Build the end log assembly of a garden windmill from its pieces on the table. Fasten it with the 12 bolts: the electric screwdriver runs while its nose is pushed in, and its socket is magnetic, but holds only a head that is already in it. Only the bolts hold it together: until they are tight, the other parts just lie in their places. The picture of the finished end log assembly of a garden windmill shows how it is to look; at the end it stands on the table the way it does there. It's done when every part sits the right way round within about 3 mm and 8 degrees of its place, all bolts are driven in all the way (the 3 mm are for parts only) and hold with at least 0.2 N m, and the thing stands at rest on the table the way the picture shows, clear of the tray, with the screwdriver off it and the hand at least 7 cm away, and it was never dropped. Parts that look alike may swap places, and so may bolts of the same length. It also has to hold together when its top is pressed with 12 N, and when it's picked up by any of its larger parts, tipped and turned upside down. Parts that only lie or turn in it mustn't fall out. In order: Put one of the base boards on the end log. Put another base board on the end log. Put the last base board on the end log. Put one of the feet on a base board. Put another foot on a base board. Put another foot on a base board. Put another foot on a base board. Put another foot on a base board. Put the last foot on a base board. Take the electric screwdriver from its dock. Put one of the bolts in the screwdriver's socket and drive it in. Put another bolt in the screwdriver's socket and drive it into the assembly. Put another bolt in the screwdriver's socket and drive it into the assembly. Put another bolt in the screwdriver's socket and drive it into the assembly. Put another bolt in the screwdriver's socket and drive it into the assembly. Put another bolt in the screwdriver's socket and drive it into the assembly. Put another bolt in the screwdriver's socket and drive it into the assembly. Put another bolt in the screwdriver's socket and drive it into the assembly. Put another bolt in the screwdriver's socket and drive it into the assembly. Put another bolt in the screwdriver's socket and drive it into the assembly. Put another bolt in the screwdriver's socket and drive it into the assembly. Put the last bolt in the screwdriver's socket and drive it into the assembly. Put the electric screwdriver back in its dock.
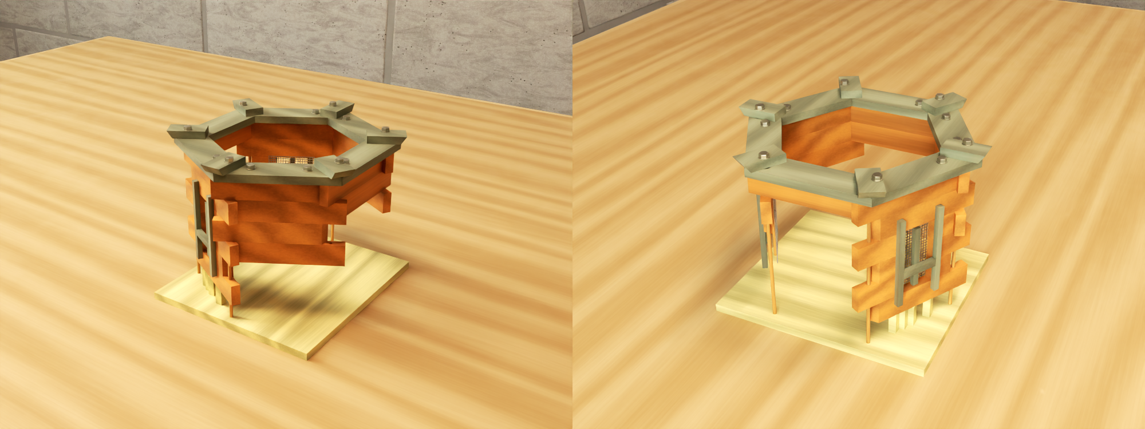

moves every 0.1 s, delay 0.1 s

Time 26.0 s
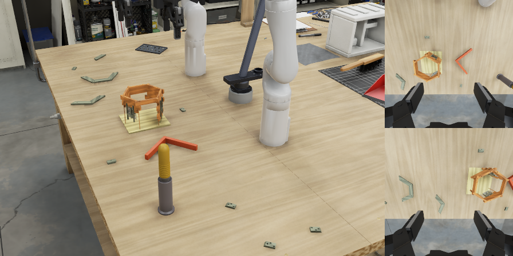C530 R435624654500600500542500409085e476532721 L482613592500600499541499409085e559529573

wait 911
R500499500 L500499500
R498496502 L501494497500496500500
R494493506500501500460 L502489492500492500460
R486499516500501500460 L508491479500486500460
R479509526500501500460 L514498466500480500460
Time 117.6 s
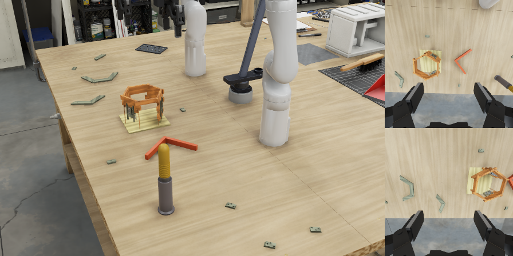C530 R435622655500600500542500409085e477532722 L483611591500600499545499411085e560529573

R474520531500502500460 L518508457500476500500
R472527532500502500474 L519516454500475500462
R472533532500502500500 L520521453500475500500
R473536531500502500500 L521523454500475500500
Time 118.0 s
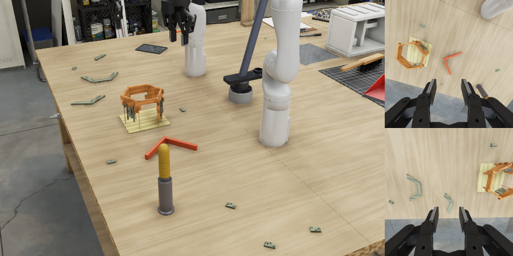C530 R424629668500600500539500408037e475532725 L490613574500600499572499431045e568528574

R475538531500502500500 L521525454500475500500
R476540532500502500500 L520527455500475500500
R478540531500502501500 L519526457499475500500
R480541529500502501500 L519527459499475500500
